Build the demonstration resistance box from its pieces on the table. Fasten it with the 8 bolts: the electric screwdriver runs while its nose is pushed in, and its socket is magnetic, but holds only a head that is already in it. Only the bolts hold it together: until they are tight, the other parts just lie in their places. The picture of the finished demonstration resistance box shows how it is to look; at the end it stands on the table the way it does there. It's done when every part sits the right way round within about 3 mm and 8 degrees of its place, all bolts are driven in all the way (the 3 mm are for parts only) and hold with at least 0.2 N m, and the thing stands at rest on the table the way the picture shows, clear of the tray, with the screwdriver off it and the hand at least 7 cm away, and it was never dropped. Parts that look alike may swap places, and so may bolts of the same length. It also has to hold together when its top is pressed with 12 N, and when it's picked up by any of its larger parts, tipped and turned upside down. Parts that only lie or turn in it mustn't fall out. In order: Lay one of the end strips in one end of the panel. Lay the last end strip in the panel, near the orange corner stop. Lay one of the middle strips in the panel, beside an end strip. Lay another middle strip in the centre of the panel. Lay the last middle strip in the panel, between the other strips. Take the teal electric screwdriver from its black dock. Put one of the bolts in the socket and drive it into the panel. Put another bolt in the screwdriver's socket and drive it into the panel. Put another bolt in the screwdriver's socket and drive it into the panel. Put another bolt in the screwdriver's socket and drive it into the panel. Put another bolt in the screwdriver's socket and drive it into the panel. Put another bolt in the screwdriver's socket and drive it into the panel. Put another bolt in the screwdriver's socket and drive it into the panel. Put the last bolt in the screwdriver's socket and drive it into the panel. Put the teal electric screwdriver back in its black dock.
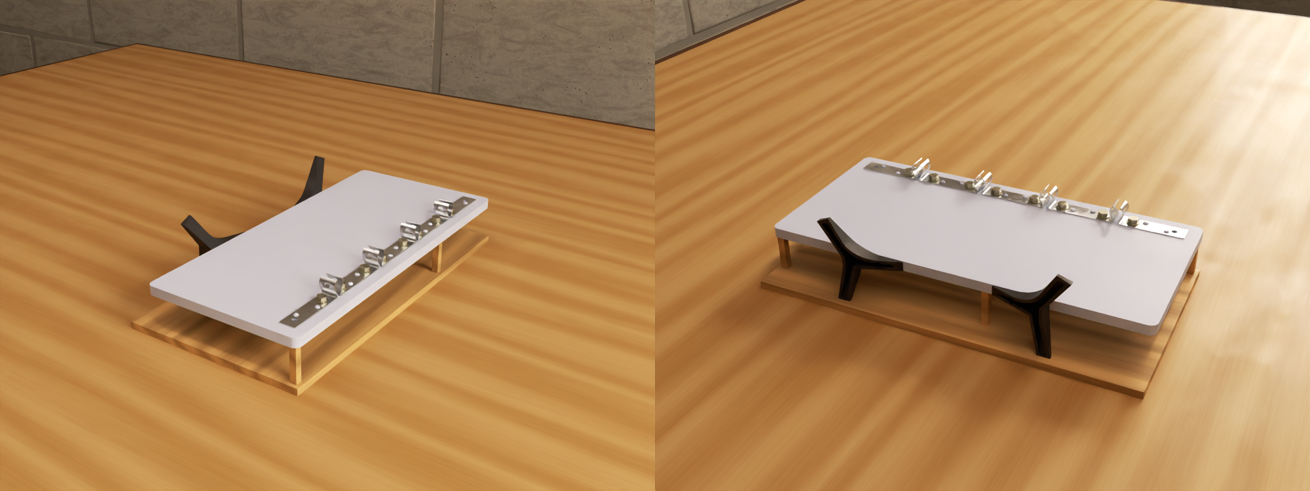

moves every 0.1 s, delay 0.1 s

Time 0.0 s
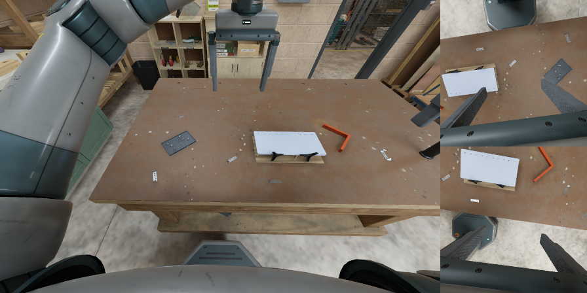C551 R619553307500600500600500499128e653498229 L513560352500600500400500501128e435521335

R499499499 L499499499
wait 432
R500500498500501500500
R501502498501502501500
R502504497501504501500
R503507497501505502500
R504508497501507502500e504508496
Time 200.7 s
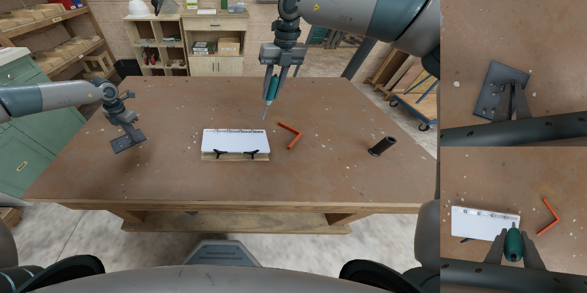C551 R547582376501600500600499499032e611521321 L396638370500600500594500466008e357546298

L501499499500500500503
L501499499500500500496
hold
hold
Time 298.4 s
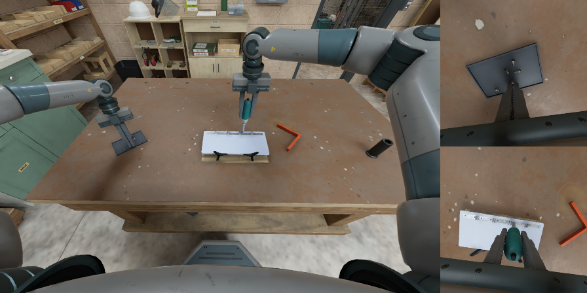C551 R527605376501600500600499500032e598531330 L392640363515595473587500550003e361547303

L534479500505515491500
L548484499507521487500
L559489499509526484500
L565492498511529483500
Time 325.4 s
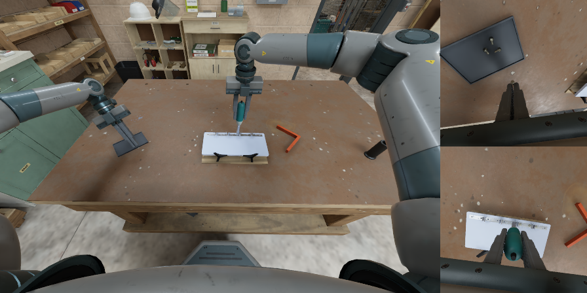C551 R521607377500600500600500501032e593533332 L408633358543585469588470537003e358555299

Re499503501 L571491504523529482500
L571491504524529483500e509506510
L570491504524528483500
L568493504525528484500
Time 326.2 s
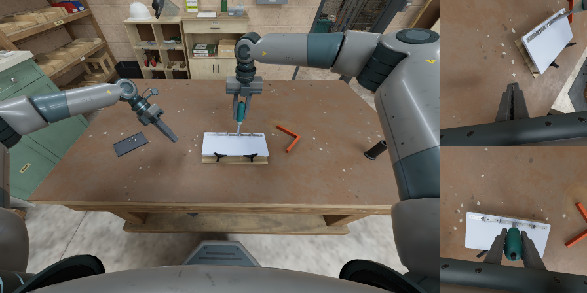C551 R521607377500600500600500500032e593533332 L455627362556581484566444451003e365560307

L567487503528527488500
L566486503529527488500
L567487502529526489500
L568489501529526490500e529511521
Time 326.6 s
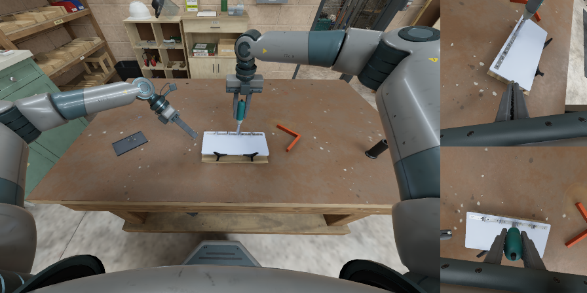C551 R521606377500600500600500500032e593532332 L478622363563577491537460416003e372562314

L569491501530525491500
L566496500529523492500
L558503499526520493500
L541512500519514495500
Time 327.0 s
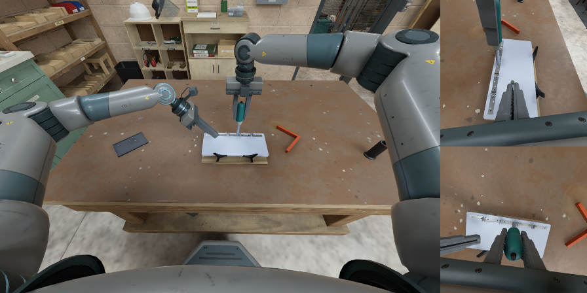C551 R521608377500600500600500500032e593533332 L503623364569572499505493400003e382568321

L525520502512509497500
L511523502
L505520501
L501514500
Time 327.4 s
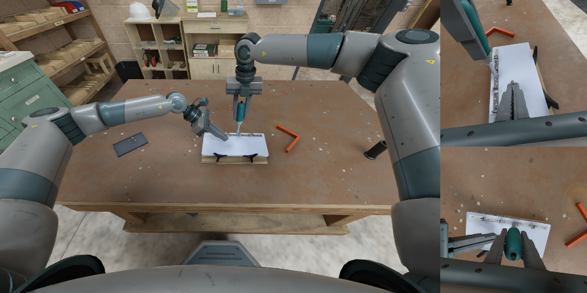C551 R521608377500600500600500500032e593533332 L507630364570571500500500400003e387574322

L500510500
L500508499
L501506500
L501504500
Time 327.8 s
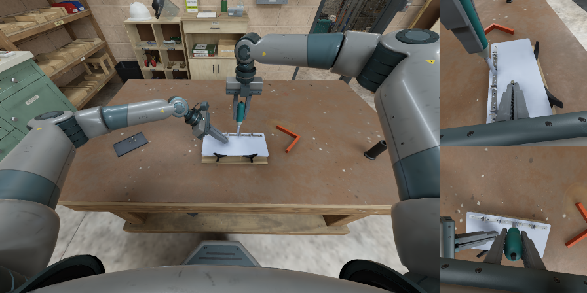C551 R521608377500600500600500500032e593533332 L507632364570571500500500400003e387576322

hold
L500503499
hold
hold
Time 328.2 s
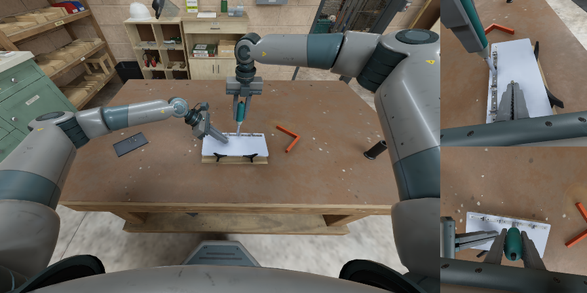C551 R521608377500600500600500500032e593533332 L507632365571571500500500400003e387576322

hold
hold
hold
hold
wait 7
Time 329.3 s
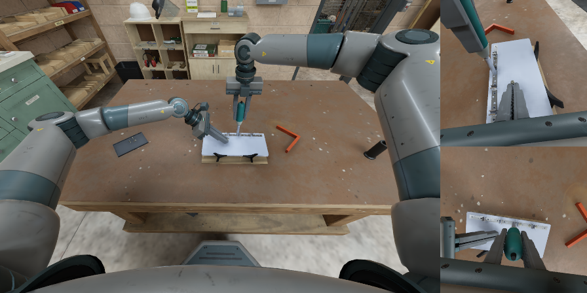C551 R521608377500600500600500500032e593533332 L507632365571571500500500400003e387576322

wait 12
R500503499
R500501499
R500499498
R501496498
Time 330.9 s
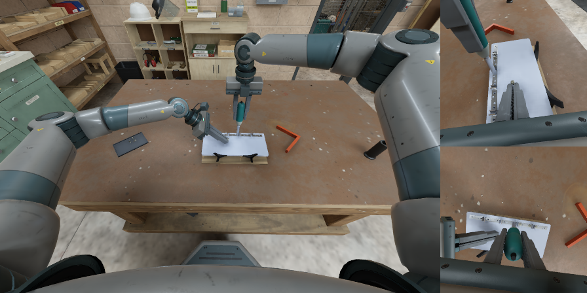C551 R521607377500600500600500500032e593533332 L507632365571571500500500400003e387576322

R501495498
R501493499
R501489499
R501484499
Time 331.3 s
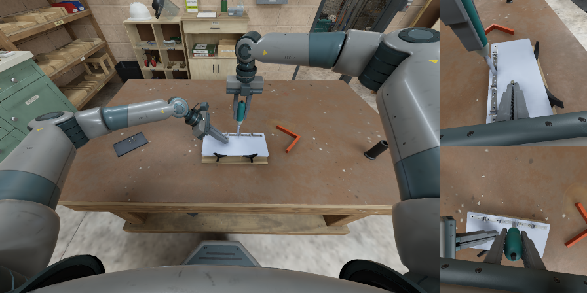C551 R521606376500600500600500500032e594532331 L507632364571571500500500400003e387576322

R500480498500502500500
R496476494500507499500
R489472489500514499500
R478474480500525498500
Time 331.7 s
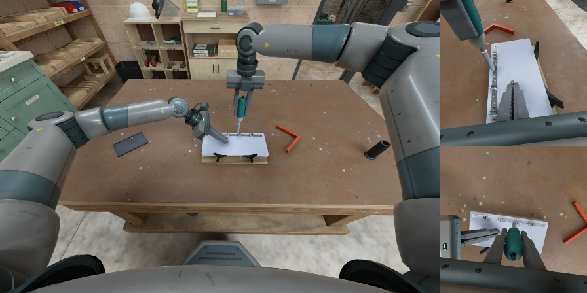C551 R520600376500600500600500495032e592528331 L507632364571571500500500400003e387576322

R470481475500533498500
R469494473500534498500
R476504476500529499500e481492502
R487512484500518499500 Le502499502
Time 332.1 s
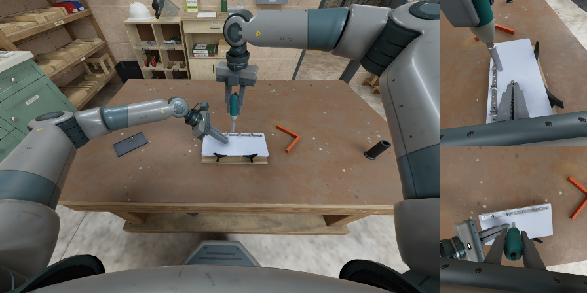C551 R511594368503600500592497460032e586522331 L507632365571571500500500400003e387576322

R495513491
R500509496
hold
R501500499 L500502499
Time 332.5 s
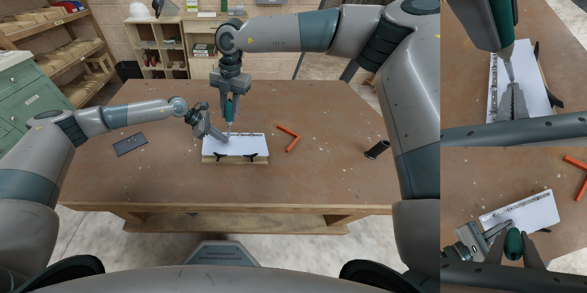C551 R509598365503600499586497450032e584522331 L507632364571571500500500400003e387574322

hold
hold
hold
hold
hold
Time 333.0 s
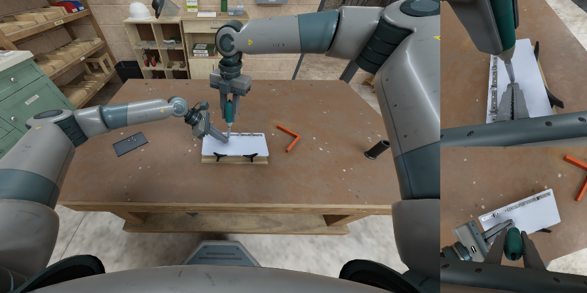C551 R509598365503600499586497450032e584522331 L507632364571571500500500400003e387574322

hold
hold
hold
hold
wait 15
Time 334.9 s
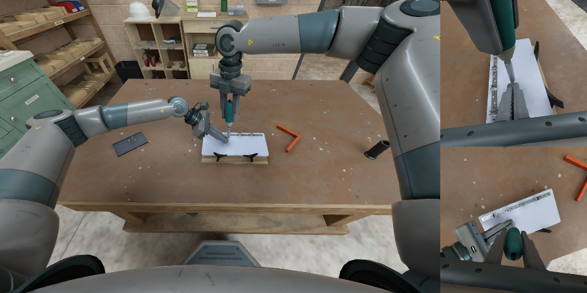C551 R509598365503600499586497450032e585522331 L507632364571571500500500400003e387574322

hold
R498500500
R497501500
R497501500
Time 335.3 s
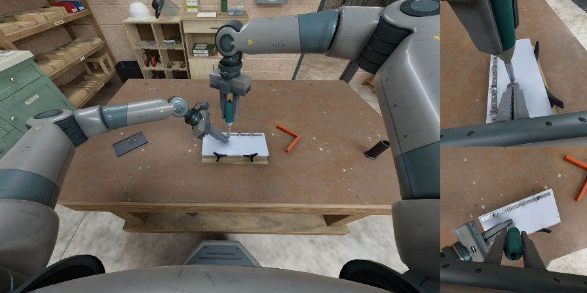C551 R508599365503600499586497450032e584523332 L507632364571571500500500400003e387574322

R499501500
R500504499
R501507499
hold
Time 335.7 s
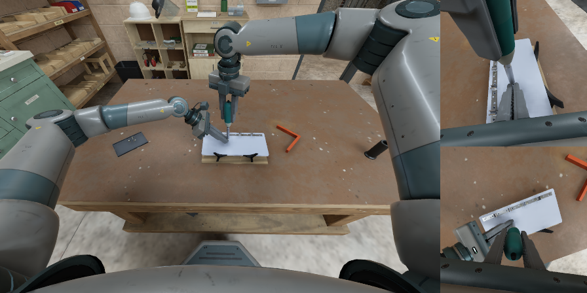C551 R508600365503600499586497450032e583523332 L507632364571571500500500400003e387574322

hold
R501503499 L500502499500500500500
R500501498
hold
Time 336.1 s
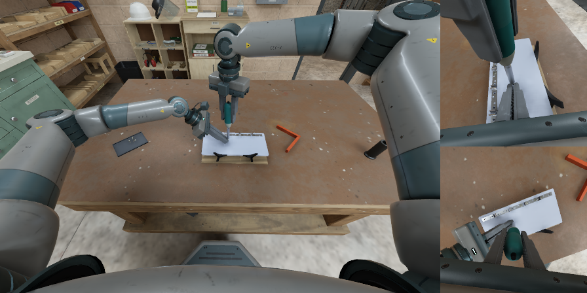C551 R508601365504600499586496450032e583524332 L507632365571571500500500400002e387575322

hold
hold
R500500499
hold
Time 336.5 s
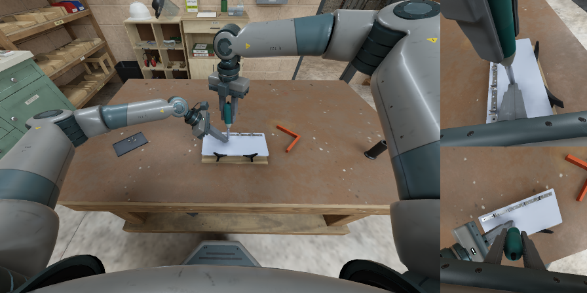C551 R508600365504600500586496450032e583523332 L507632365571571500500500400000e387574322

hold
hold
hold
hold
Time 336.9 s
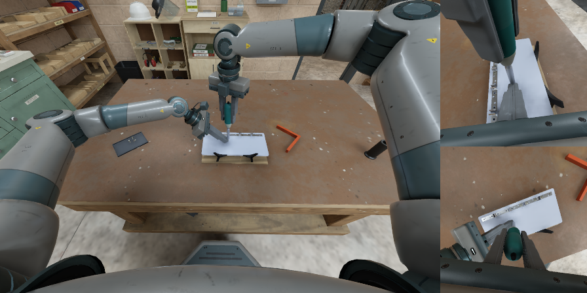C551 R508601365504600499586496450032e583523332 L507632365571571500500500400000e387574322

hold
hold
R500499499501500501500
hold
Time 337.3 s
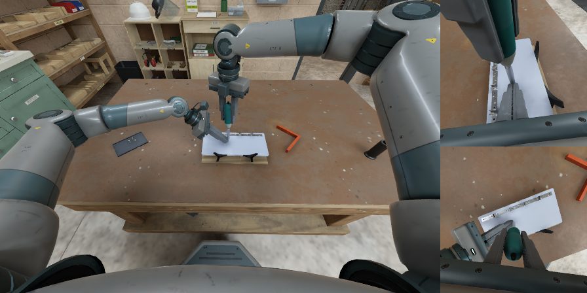C551 R508601365504600499586496450032e583523332 L507632365571571500500500400001e387575322

hold
hold
hold
hold
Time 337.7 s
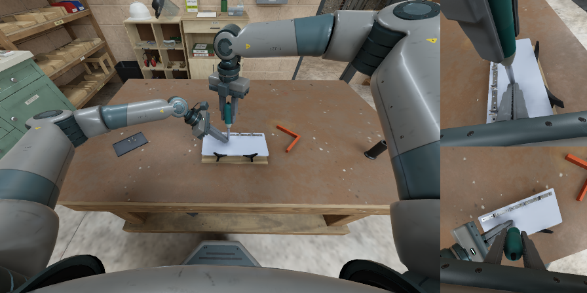C551 R508601365504600499586496450032e583523332 L507632365571571500500500400001e387575322

hold
hold
hold
hold
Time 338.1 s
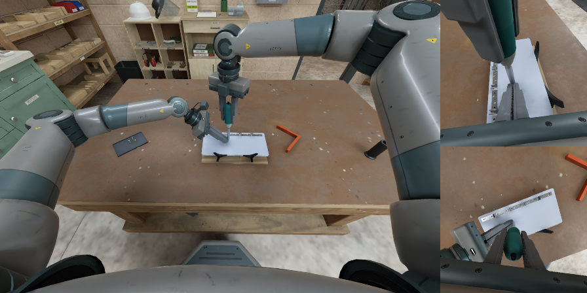C551 R508601365504600499586496450032e583523332 L507632365571571500500500400002e387575322

hold
hold
hold
hold
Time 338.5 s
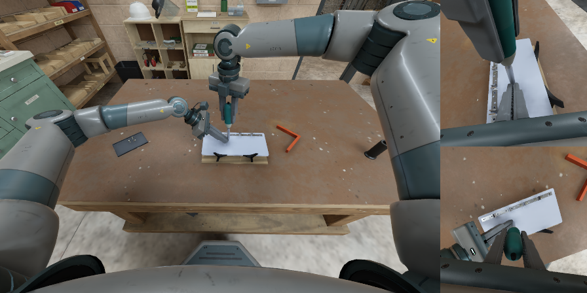C551 R508601365504600500586496450032e583523332 L507632365571571500500500400002e387574322

hold
hold
hold
hold
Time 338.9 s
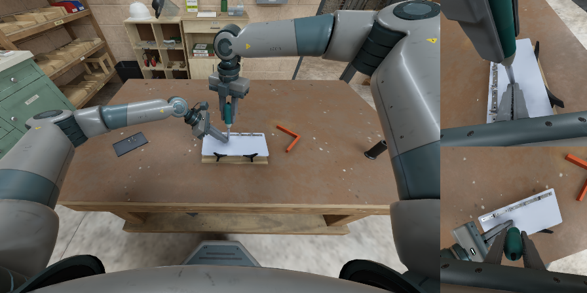C551 R508601365504600499586496450032e583523332 L507632365571571500500500400002e387575322

hold
hold
hold
hold
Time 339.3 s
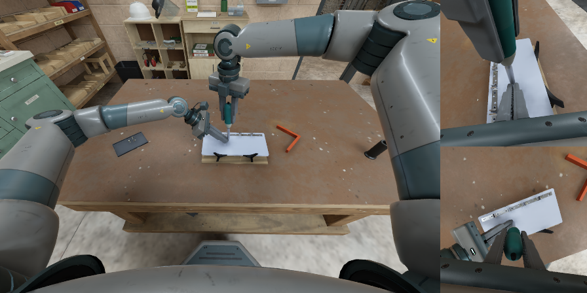C551 R508601365504600499586496450032e583523332 L507632365571571500500500400002e387574322

hold
hold
hold
hold
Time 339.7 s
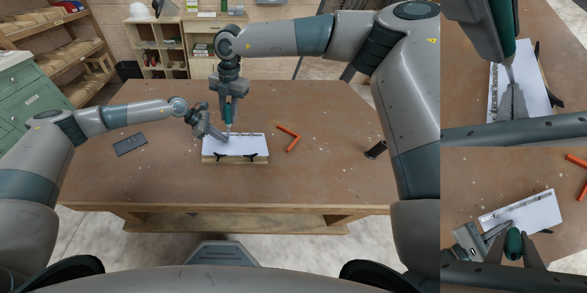C551 R508601365504600500586496450032e583523332 L507632365571571500500500400002e387574322

hold
hold
hold
hold
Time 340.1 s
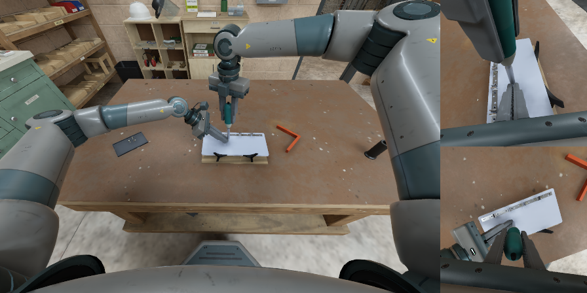C551 R508601365504600500586496450032e583523332 L507632365571571500500500400002e387574322

hold
hold
hold
hold
hold
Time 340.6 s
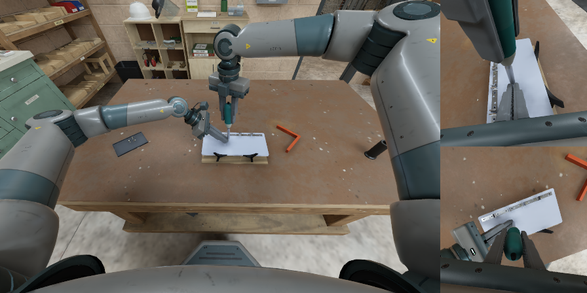C551 R508601365504600500586496450032e583523332 L507632365571571500500500400002e387575322

hold
hold
hold
hold
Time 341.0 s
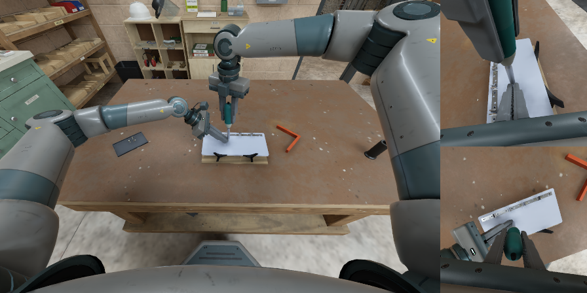C551 R508601365504600499586496450032e583523332 L507632365571571500500500400002e387575322

hold
hold
hold
hold
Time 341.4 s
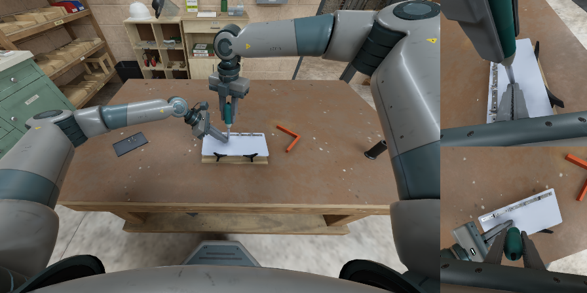C551 R508601365504600500586496450032e583523332 L507632365571571500500500400002e387574322

hold
hold
hold
hold
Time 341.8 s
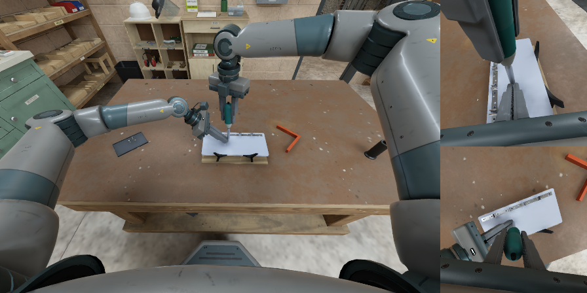C551 R508601365504600499586496450032e583523332 L507632365571571500500500400002e387574322

hold
hold
hold
hold
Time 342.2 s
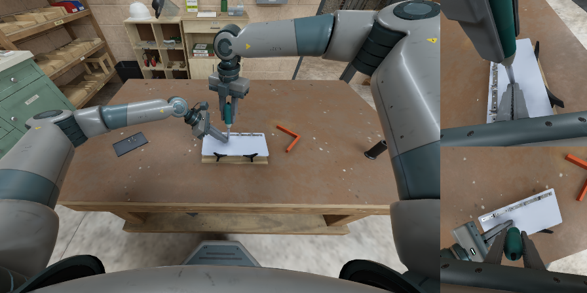C551 R508601365504600499586496450032e583523332 L507632365571571500500500400002e387574322

hold
hold
hold
hold
hold
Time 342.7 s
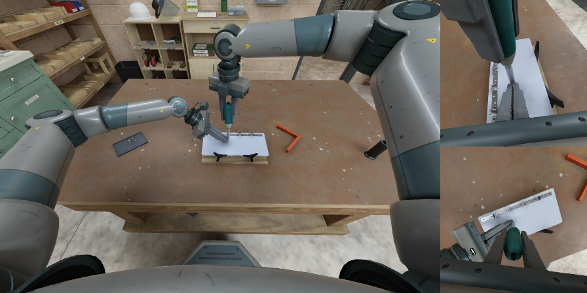C551 R508601365504600499586496450032e583523332 L507632365571571500500500400002e387574322

hold
hold
hold
hold
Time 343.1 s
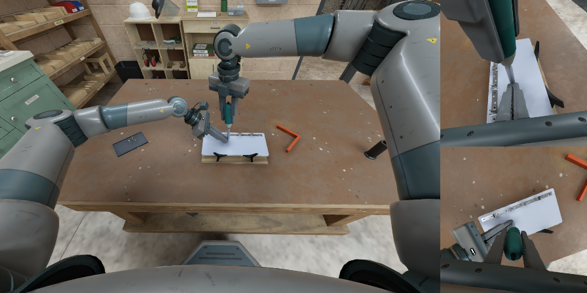C551 R508601365504600499586496450032e583523332 L507632365571571500500500400002e387574322

hold
hold
hold
hold
hold
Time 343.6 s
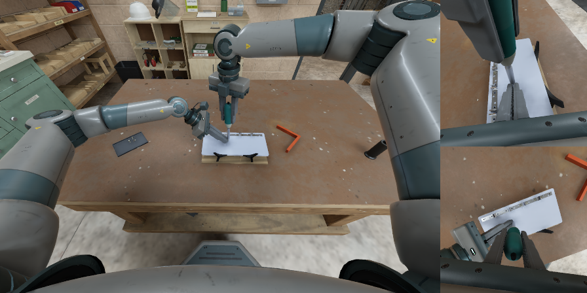C551 R508601365504600500586496450032e583523332 L507632365571571500500500400002e387574322

hold
hold
hold
hold
hold
